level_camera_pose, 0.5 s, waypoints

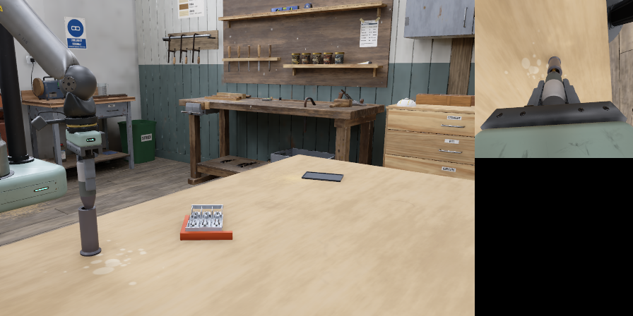R -342 260 923, 1 100 0, -58 1 81, 36. Base. Camera 430, 0 22 98, 100 0 0
R415565481501600500442501581036 B500500500

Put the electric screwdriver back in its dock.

R414567481500600500442500581058
